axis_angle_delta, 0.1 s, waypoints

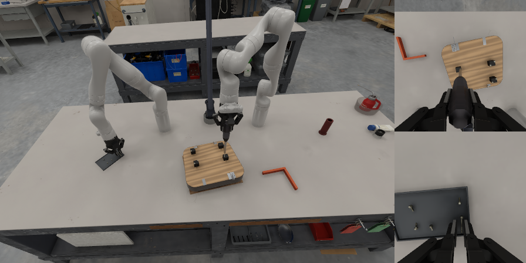R 286 -593 31, 0 0 -100, -69 72 0, 12. L 410 45 318, 2 0 -100, 0 -100 0, 30. Camera 1043 -77 929, -71 -2 -71, 2 100 -5

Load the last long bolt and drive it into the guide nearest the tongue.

right position: 0.1 0.0 -0.3; rotation: 0.06 -1.00 0.01 0.6; gripper: 0.8
left position: 0.0 0.0 0.1; rotation: -0.99 -0.12 0.09 0.5; gripper: 2.0
